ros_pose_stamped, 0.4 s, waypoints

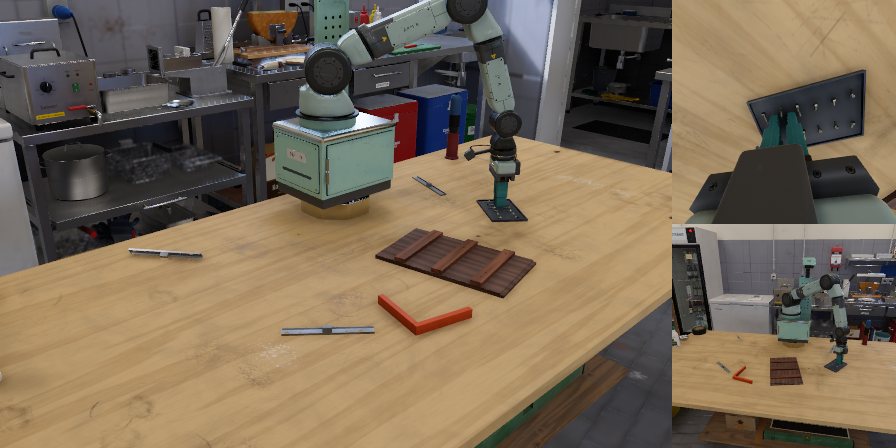R 295 346 18, 3 3 -100, 75 -67 0, 12. Camera 1220 -1065 647, -69 60 -40, 66 75 0
pose: {position: {x: 0.2950, y: 0.3458, z: 0.0175}, orientation: {x: -0.913, y: -0.408, z: -0.021, w: 0.007}}
gripper: {position: 0.0121}

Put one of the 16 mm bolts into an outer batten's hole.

pose: {position: {x: 0.2941, y: 0.3459, z: 0.0146}, orientation: {x: -0.911, y: -0.412, z: -0.021, w: 0.007}}
gripper: {position: 0.0000}
